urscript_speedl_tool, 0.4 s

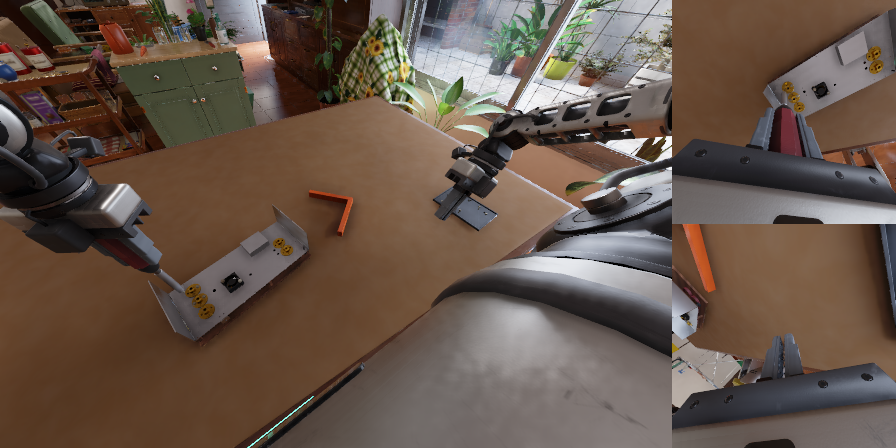R 253 393 361, -47 82 -33, 80 56 23, 4. L -297 289 180, 0 100 0, 100 0 4, 28. Base. Head -33 50. Camera 467, 0 77 64, 100 0 0

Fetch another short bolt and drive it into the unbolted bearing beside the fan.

speedl(in_tool([0.032, 0.210, -0.124, -0.53, 0.13, 1.27]), a=5) # right
rq_move(239) # right
speedl(in_tool([0.000, 0.001, 0.001, 0.00, 0.00, 0.00]), a=5) # left
rq_move(255) # left
set_base([0.000, 0.000, 0.000])
set_head([0.00, 0.00])
